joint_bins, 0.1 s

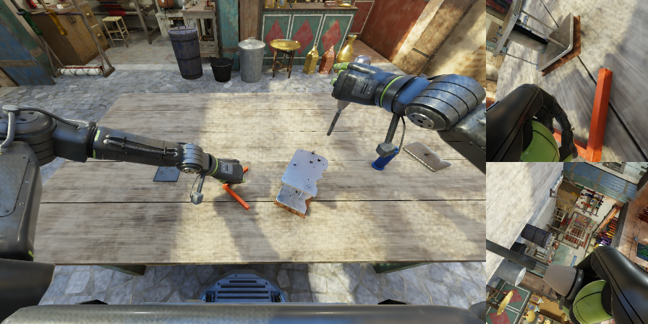R joints 59 69 -41 125 47 -49 -36, 549 -273 355, 89 -32 -32, 34 94 1, 0, tips 15 41 122, 21 47 124, 5 48 122, -12 47 122, -27 88 110. L joints 95 33 -124 108 65 -20 -4, 452 37 43, 32 1 -95, -3 100 0, 0, tips 18 -39 106, 19 -52 108, 6 -45 63, -11 -43 56, -22 -41 51. Torso joints 375. Base. Head 0 50. Camera 100 -2 580, 64 0 -77, 0 -100 0

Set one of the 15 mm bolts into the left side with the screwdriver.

128 128 128 128 128 128 128 0 128 128 128 128 128 128 128 128 128 128 128 128 128 128 128 128 130 128 132 121 126 126 0 128 128 128 128 128 128 128 128 128 128 128 128 128 128 128 128 128 128 128 128 128
